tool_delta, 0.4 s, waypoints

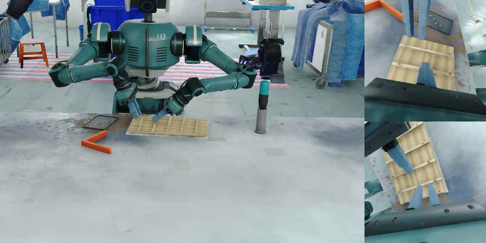R -159 634 1765, 38 92 8, -19 16 -97, 16. L -88 665 1798, -73 68 5, 7 0 100, 0. Base. Camera 705, 1 35 94, 100 -3 0

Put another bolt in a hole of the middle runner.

R425478475500438529496 L498500502500499500500
